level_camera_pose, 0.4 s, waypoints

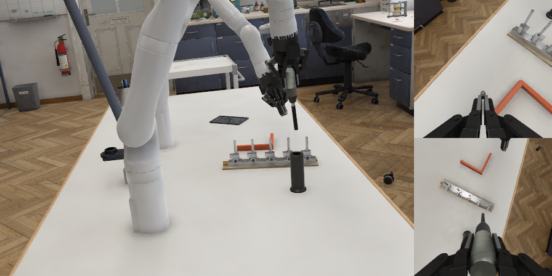R 215 315 1436, 10 97 20, 94 -16 30, 32. L 234 508 1797, 30 88 -37, -79 1 -62, 3. Camera 623, -3 31 95, 100 10 0
R554579609510597520594484530032 L559627699530588463421501438003

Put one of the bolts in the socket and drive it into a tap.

R555580633509591541582470549022 L559626687512583446402500479000
